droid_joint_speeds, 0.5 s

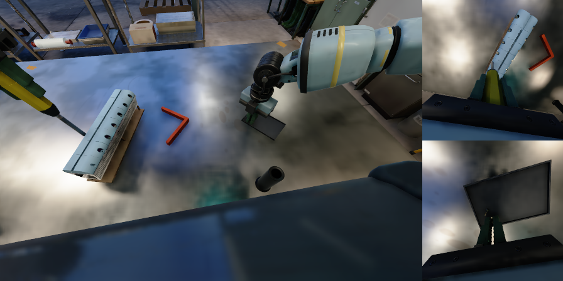R joints 138 37 -125 98 -80 64 107, 534 -226 775, 0 0 -100, -79 -61 0, 6. L joints 146 56 -92 99 106 -104 44, 504 323 1016, 0 -1 -100, 0 -100 1, 30. Torso joints 324. Base. Camera 207 -11 1209, 51 -9 -85, -17 -99 0

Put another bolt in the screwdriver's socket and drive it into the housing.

[0.02, 0.09, -0.02, 0.05, -0.02, 0.01, -0.04, 0.97, 0.00, 0.00, 0.00, 0.00, 0.00, 0.00, 0.00, 1.00, 0.000, 0.000, 0.000, 0.000]
